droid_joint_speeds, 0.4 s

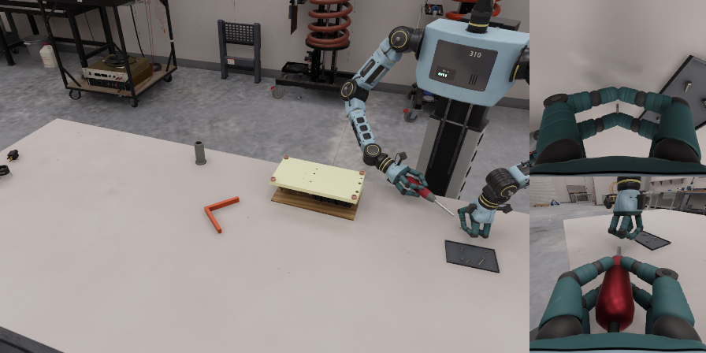R joints 16 35 -63 89 134 -32 -21, 361 47 61, 12 97 -21, 99 -12 0, 7, tips 19 -12 128, 19 11 128, -19 11 128, -19 -12 128. L joints 53 58 -86 99 73 -61 -95, 416 239 17, -2 -17 -99, 73 67 -13, 0, tips 19 6 108, 19 -6 108, -19 -5 107, -19 4 107. Torso joints 740. Base. Camera 1567 343 929, -62 -52 -59, -65 76 0

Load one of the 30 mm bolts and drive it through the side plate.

[0.00, 0.01, 0.00, 0.01, 0.00, 0.01, 0.01, 1.00, 0.000, 0.000, 0.000, 0.000, 0.000, 0.000, 0.000, 0.000, 0.000, 0.000, 0.000, 0.000, 0.07, 0.11, -0.16, 0.15, 0.03, 0.12, -1.08, 1.00, 0.000, 0.000, 0.000, 0.000, 0.000, 0.000, 0.000, 0.000, 0.000, 0.000, 0.000, 0.000, -0.003, 0.000, 0.000, 0.000]
